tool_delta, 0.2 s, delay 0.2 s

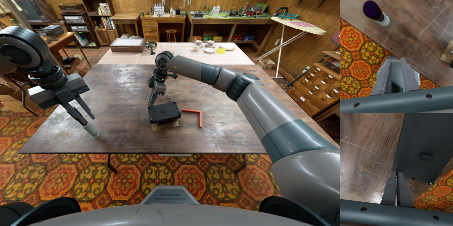R -111 472 459, -35 93 -12, 32 0 -95, 4. L -330 361 275, 0 100 0, 71 0 70, 22. Base. Head 0 50. Camera 1369, 0 77 64, 100 0 0

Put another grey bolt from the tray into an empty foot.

R502499504500500500496 L500500500 B500500500 E500500
